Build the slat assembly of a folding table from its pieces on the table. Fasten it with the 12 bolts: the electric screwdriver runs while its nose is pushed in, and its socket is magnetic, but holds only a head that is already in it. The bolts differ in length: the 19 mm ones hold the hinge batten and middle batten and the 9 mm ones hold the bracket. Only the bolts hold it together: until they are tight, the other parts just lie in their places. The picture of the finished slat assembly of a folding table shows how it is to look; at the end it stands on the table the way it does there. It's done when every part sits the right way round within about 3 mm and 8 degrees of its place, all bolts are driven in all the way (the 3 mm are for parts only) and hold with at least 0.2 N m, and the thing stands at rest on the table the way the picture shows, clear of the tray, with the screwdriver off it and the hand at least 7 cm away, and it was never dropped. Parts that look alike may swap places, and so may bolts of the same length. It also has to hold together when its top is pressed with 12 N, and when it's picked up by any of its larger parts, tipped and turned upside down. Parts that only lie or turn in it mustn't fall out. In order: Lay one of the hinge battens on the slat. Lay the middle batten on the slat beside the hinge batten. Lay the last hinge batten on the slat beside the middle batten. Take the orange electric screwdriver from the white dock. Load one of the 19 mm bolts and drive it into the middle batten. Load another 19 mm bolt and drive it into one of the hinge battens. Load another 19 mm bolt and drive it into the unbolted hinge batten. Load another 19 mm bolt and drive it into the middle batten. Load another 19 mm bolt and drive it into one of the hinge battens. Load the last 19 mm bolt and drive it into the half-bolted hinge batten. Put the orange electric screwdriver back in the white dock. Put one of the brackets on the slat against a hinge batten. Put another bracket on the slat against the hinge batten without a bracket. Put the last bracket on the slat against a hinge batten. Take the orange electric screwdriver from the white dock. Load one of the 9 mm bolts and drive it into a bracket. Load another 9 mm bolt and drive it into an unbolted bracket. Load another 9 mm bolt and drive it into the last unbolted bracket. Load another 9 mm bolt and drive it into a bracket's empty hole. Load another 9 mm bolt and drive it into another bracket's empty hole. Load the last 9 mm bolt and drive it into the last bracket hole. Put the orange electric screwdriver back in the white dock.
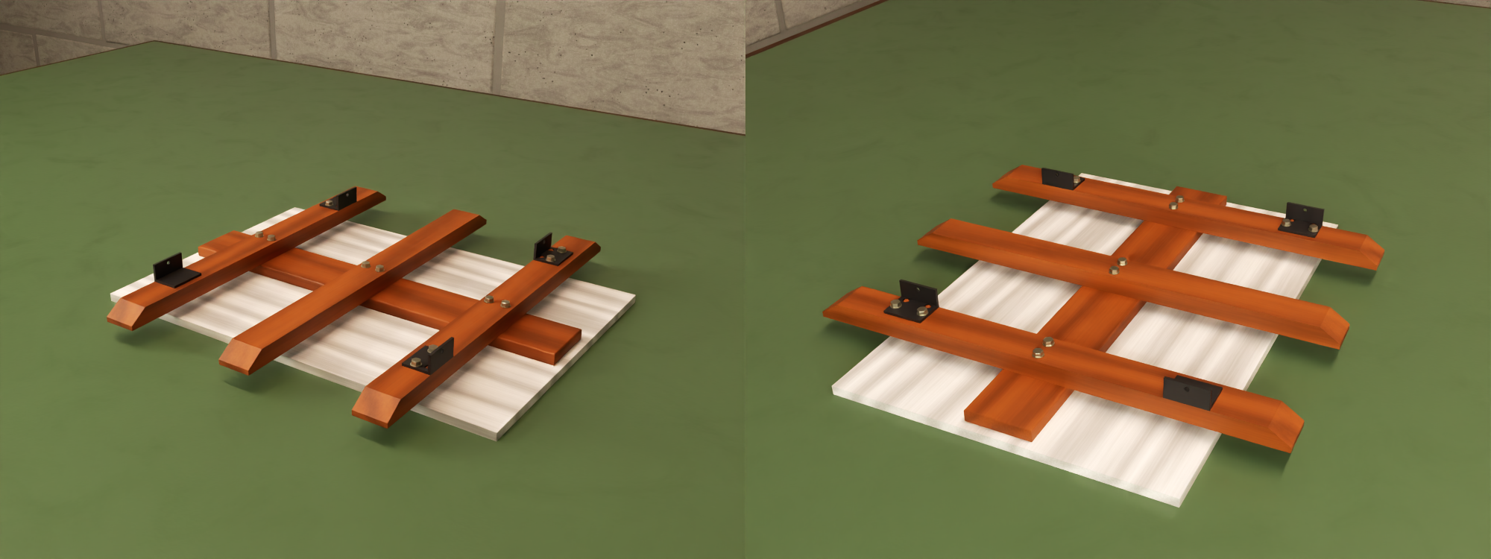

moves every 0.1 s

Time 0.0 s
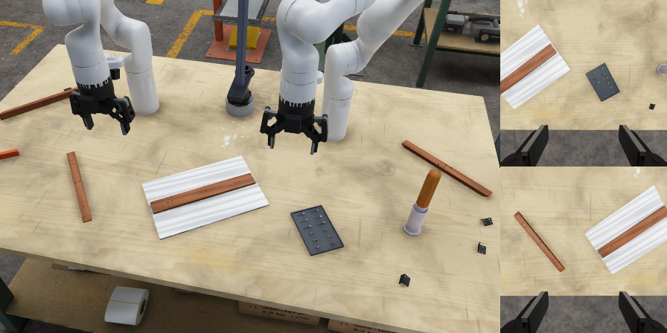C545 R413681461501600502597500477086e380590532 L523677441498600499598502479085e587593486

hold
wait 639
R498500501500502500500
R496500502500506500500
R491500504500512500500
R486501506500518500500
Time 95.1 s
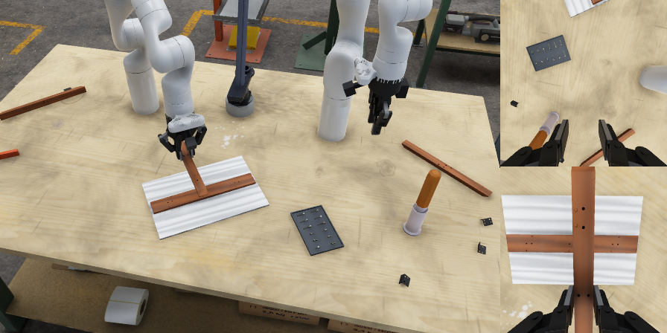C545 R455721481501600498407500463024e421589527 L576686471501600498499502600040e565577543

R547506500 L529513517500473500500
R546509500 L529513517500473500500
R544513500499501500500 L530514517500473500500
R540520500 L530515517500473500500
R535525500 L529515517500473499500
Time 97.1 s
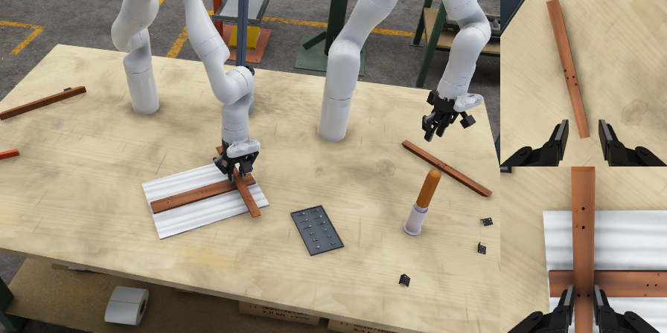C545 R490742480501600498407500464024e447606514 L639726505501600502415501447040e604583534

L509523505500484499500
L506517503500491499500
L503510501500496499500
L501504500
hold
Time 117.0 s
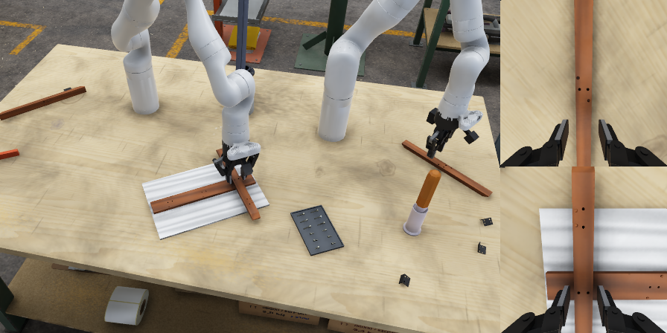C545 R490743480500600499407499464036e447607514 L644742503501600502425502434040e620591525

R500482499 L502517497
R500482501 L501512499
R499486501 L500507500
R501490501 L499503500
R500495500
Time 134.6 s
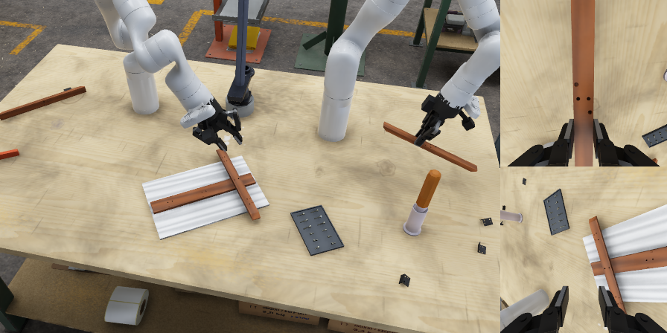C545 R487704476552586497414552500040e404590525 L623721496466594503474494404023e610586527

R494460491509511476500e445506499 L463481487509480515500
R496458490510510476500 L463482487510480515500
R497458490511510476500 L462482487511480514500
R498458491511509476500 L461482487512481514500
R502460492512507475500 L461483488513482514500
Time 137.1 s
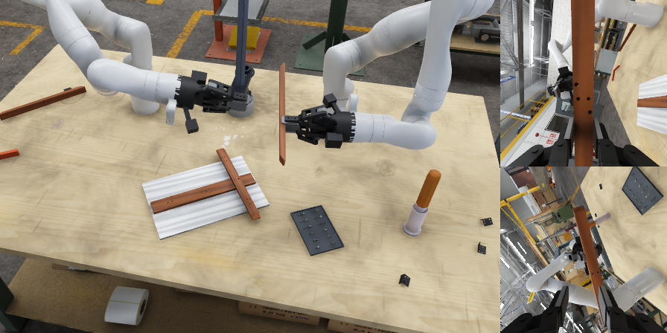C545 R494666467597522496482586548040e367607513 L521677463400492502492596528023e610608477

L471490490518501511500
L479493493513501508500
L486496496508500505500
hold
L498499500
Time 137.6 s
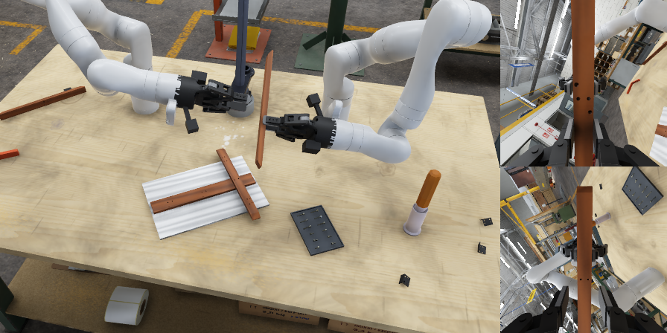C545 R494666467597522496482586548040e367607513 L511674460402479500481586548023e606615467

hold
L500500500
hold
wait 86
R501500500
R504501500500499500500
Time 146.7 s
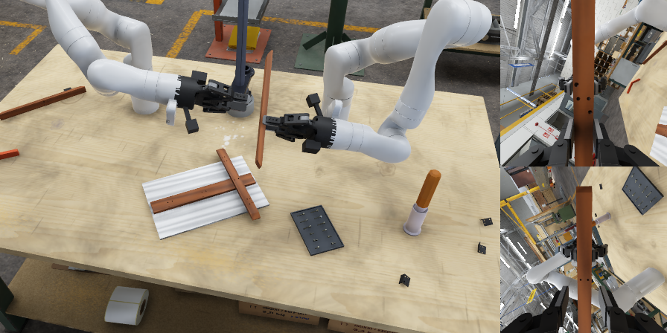C545 R495666467597522496482586547040e367607513 L511674460402479500481586547023e606615467

R508502500
R512504500500499500500
R515504500
R516504501
R513503500500500500500
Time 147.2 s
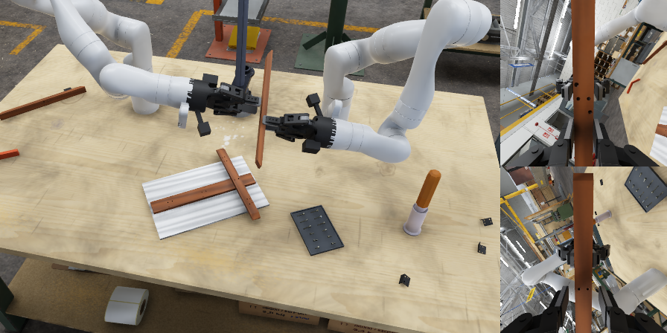C545 R501668467597522497482586547040e371609509 L510674460402479500481586547023e606615467

R510502500
R507501500
R504501500
R502500500
hold
R500500500500500500460
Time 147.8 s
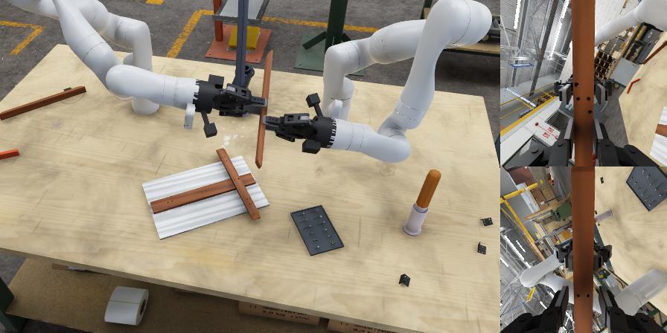C545 R504669467598522498482586547040e372611507 L511674460402479500481586547023e606615467

hold
hold
hold
hold
hold
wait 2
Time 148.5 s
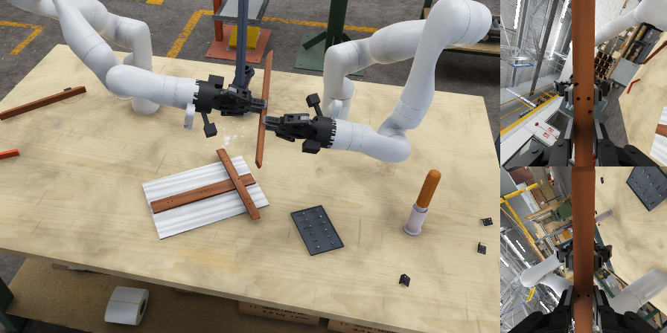C545 R504669467598522498482586547024e372611507 L511674460402479500481586547023e606615467

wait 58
L500500500500500500517
hold
hold
hold
hold
hold
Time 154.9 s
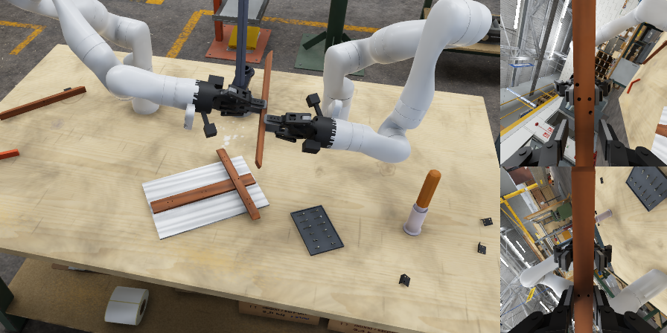C545 R504669467597522498482586547024e372611507 L511674460402479500481586547040e606615467

L501500500
L503500500
L507501500
L516503500
L524505500
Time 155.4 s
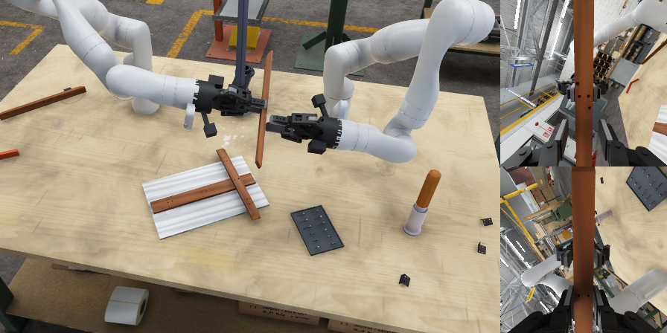C545 R504669467597522498482586547024e372611507 L516675460402479500481586547040e608615468

L530506499
L530507499
R497500500500500501500 L524506499e517507505
R493501501499499502500 L515503500
R485506501496499506500 L506501500
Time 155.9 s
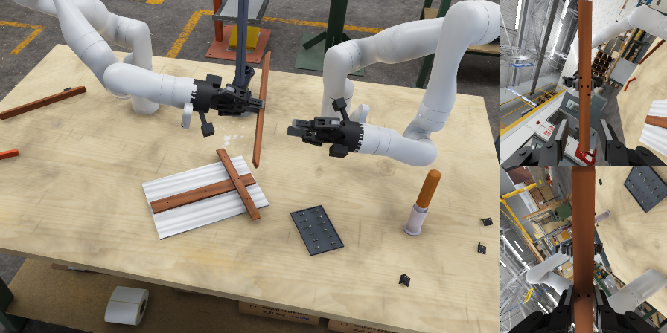C545 R502669468597524498479586546024e372609508 L528677459402479499481586547040e617618471

R479513501493498511500
R475521501490496516500
R473529502489494520500 L500499500
R472534501488493523500
R473536502487492524500
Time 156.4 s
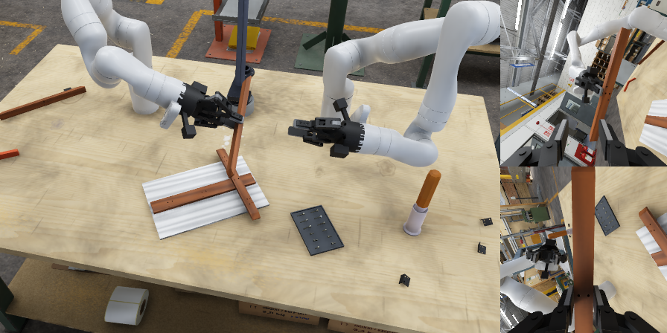C545 R488683468584554498448581526024e380598519 L528677459402479500481586547040e617618471

R475538502488491525500
R476540502489490525500
R477540501489489525500
R478541501490489524500
R480541501491488525500
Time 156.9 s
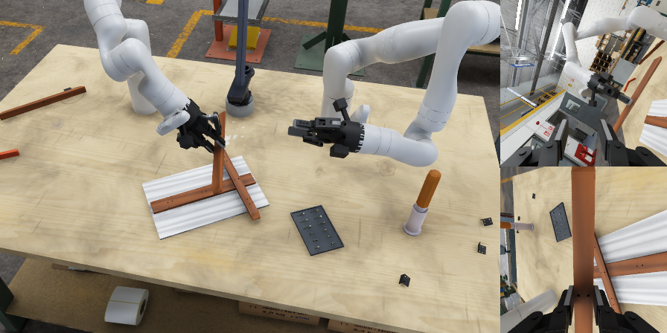C545 R476705469554584499416554499024e395592522 L528677459402479500481586547040e617618471

R481541501492487525500
R483541502494486525500
R484542501495486524500
R487542501496486523500
R489541502496487522500
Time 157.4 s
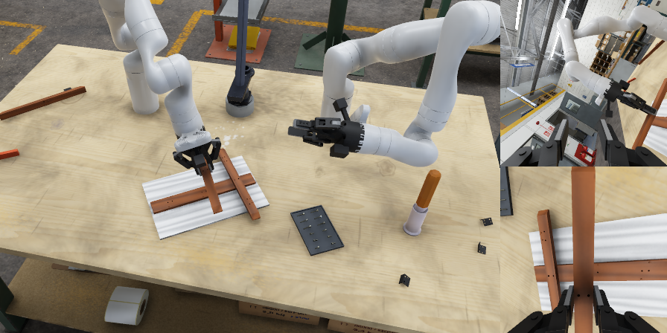C545 R468727470515599499405514472024e417595516 L528677459402479500481586547040e617618471

R492538502497490517500
R495533501498493512500
R497526501
R501518501
R500511500500500501500
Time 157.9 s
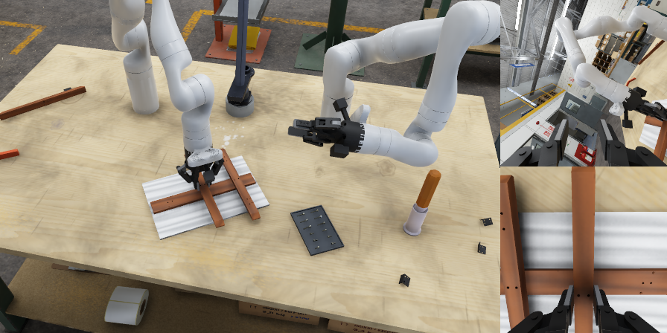C545 R466741471501600498407500464024e431602511 L528677459402479500481586547040e617618471

R501506500
hold
hold
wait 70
R500501500
R500503500
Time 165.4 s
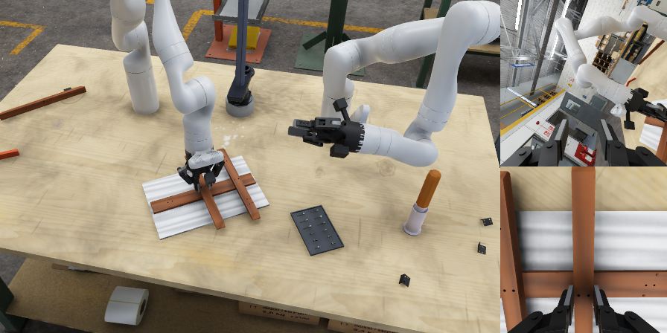C545 R466742470500600498407500464024e432603510 L528677459402479500481586547040e617618471

R501505501
R501505501
R500504501
R500503500
R500503500
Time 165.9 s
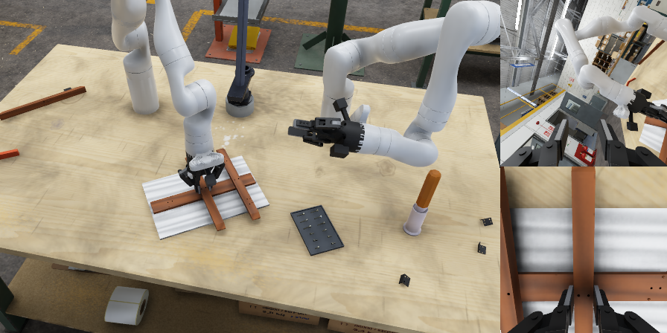C545 R466745471500600498407499464024e433605509 L528677459402479500481586547040e617618471

hold
R500501500
hold
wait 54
R500502500501500500515
R500502500501500500512
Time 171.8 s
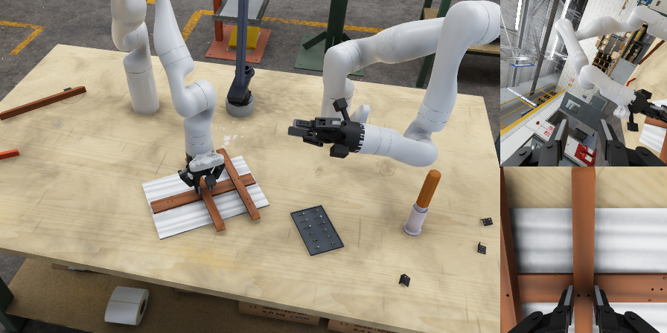C545 R466745471500600499407500464024e433605508 L528677459402479500481586547040e617618471

hold
hold
hold
R500498500
R500495500
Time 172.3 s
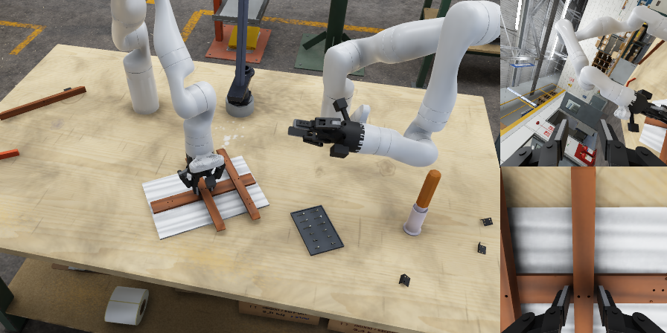C545 R466745471500600499407500464036e433605508 L528677459402479500481586547040e617618471

R500489500
R500483500
R496475501500502500500
R491469505500503501500
R482465510500506501500
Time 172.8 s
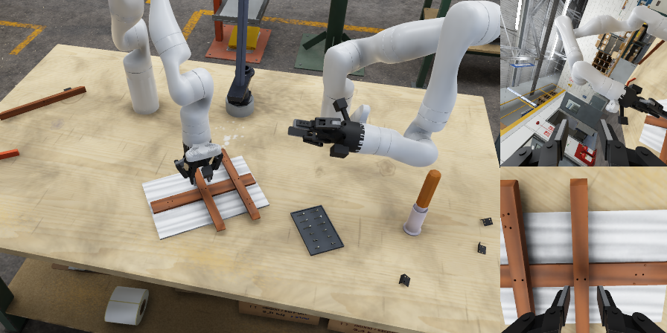C545 R464734472500600499406499466036e429599514 L528677459402479500481586547040e617618471

R475465516500508500500
R467469519500510500500
R463474523500510500500
R460480526501510500500
R458483525500510500500
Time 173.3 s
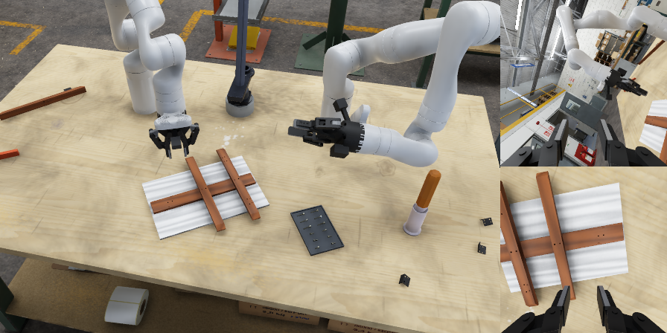C545 R449720481500600498402499481036e417586533 L528677459402479500481586547040e617618471

R457487526500510500500
R457489526500510500500
R457490527501510500500
R456491527501510501500
R456493528501510501500
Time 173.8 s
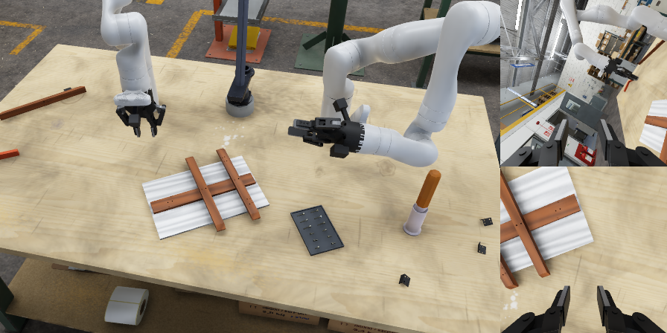C545 R423713497499600498400499502036e408579552 L528677459402479500481586547040e617618471

R457495528500510500500
R456496527500510500500
R455496527500510500494
R455497527501510501500
R455497527501510501500
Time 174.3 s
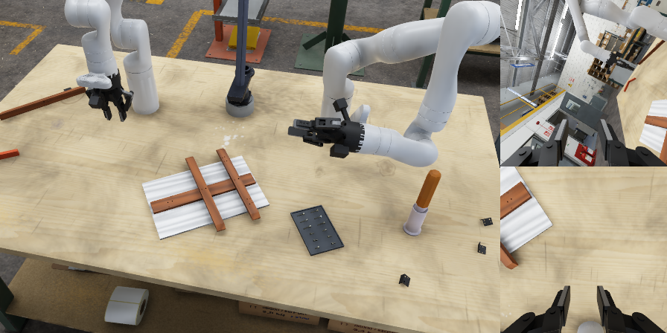C545 R402710510499600498402500519036e405577569 L528677459402479500481586547040e617618471

R455497527500510501500
R455498528500510500500
R455499528500510500500
R455499527501510501500
R455499527501510501500
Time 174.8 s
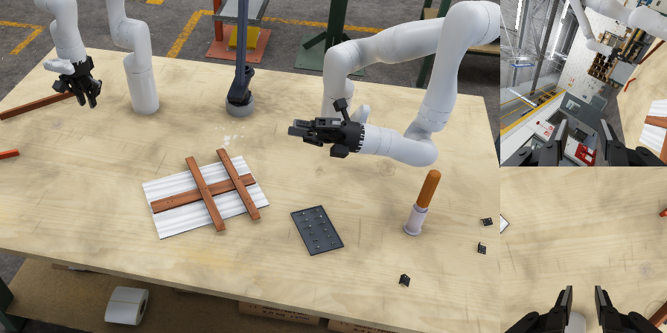C545 R378709526499600498407500537030e406576576 L528677459402479500481586547040e617618471

R455501527500510501500
R455502527500511501500
R455503526501511501500
R455504527501510501500
R455504528501510501500
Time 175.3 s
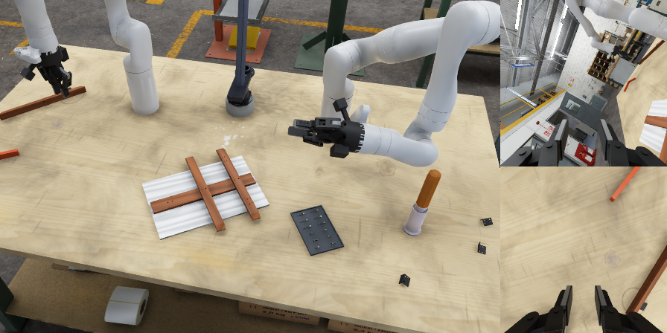C545 R351710542499600498417500556030e401577570 L528677459402479500481586547040e617618471

R455505528500510500500
R455507528500510500500
R456509528500510501500
R457510527500510501500
R457513526500510501500
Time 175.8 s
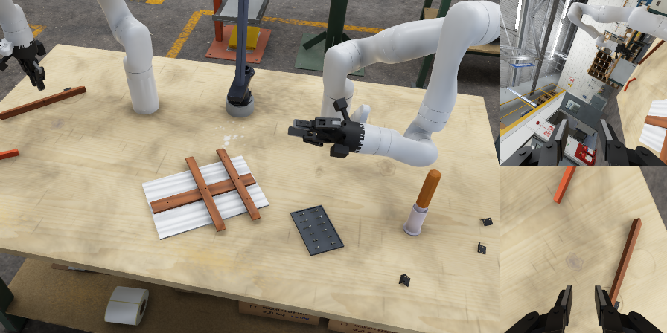C545 R328714557498600498429500570030e384580559 L528677459402479500481586547040e617618471

R458516526500510500500
R461522524500510500500
R464527522500510501500
R472529517500509501500
R479527512500507501500
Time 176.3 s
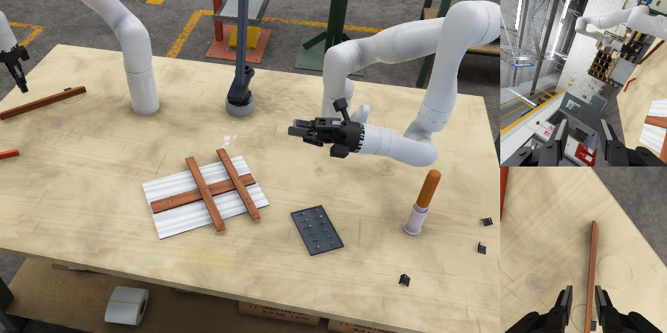C545 R308727569498600499443500582030e360590555 L528677459402479500481586547040e617618471

R488521506500504501500
R494513503500502501500
R498505501
R500502500
hold
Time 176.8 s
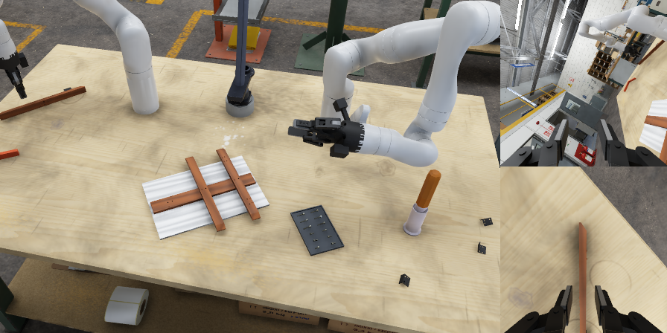C545 R304733571498600499446499584030e353594555 L528677459402479500481586547040e617618471

hold
hold
hold
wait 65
R500501500
R500504500
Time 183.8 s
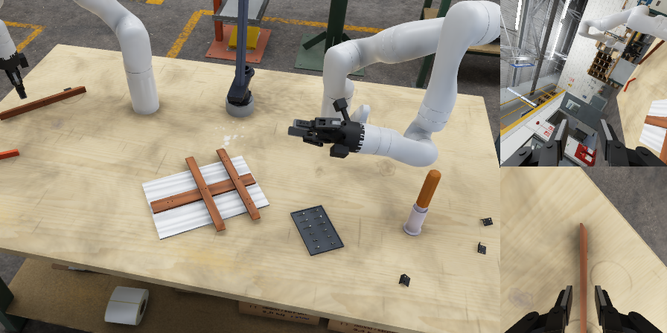C545 R304734571497600499446499584030e353594555 L528677459402479500481586547040e617618471

R500510500
R500516500
R500520500
R501521501
R500519501
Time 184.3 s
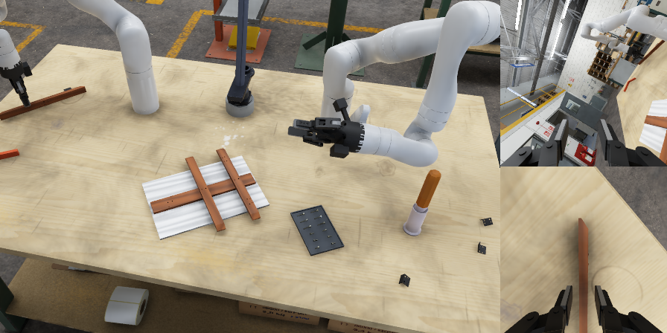C545 R304743571498600499446499584030e347598555 L528677459402479500481586547040e617618471

R499515500
R500510500
R500505500
R500502499
hold
hold
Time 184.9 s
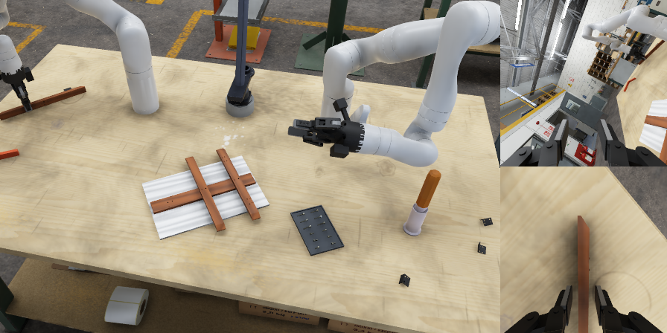C545 R304747571498600499446499584030e343601555 L528677459402479500481586547040e617618471

hold
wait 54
R500500501500500500470
hold
R500500500
hold
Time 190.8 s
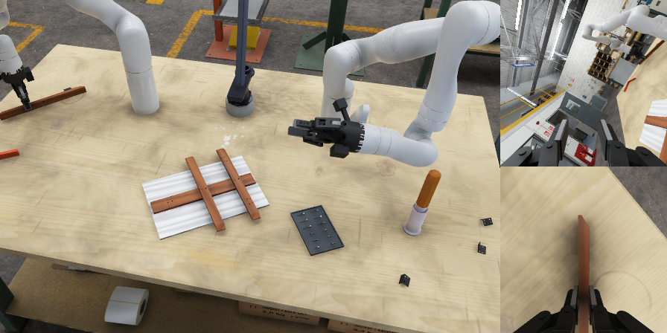C545 R304747571498600499446500584012e343601555 L528677459402479500481586547040e617618471

hold
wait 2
R500499500
R500498500
R500494500
R500490500
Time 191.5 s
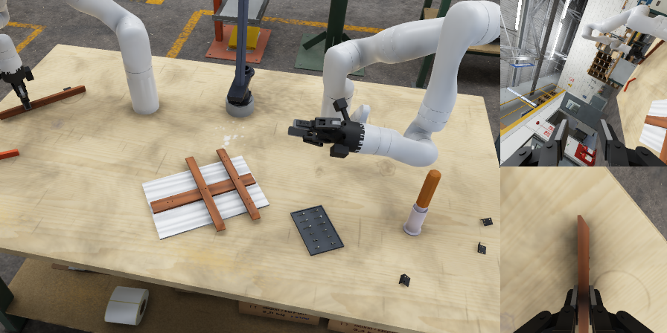C545 R304746571498600499446499584012e344600555 L528677459402479500481586547040e617618471

R500487500
R500487500
R500489500
R500492500
R500496500
